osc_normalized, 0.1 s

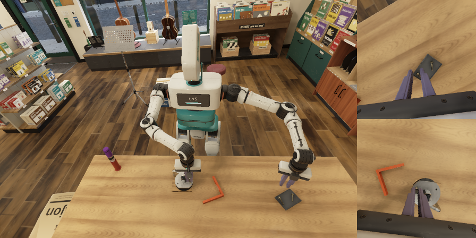R 531 19 147, 0 0 -100, 12 -99 0, 9. L 464 530 101, 0 0 -100, 21 98 0, 22. Base. Camera 983 137 1038, -71 -21 -67, -19 98 -10

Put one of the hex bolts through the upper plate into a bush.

[0.003, -0.004, -0.011, 0.000, 0.000, 0.000, 1.00, 0.000, 0.000, 0.000, 0.000, 0.000, 0.000, 0.66, 0.000, 0.000, 0.000]
